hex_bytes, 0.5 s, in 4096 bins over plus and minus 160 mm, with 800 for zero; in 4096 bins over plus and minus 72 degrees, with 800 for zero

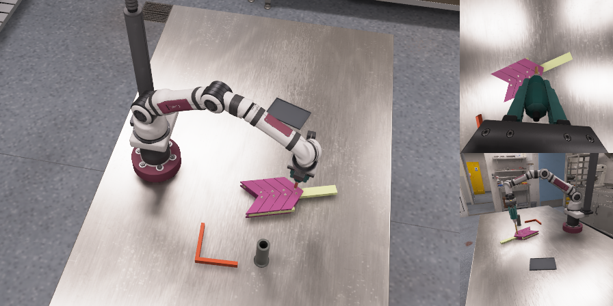R 228 1347 918, 4 95 32, 93 8 -37, 30. Camera 1514, 1 80 60, 100 -1 0

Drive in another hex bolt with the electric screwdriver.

8D77E97C37BE6F2804FFF
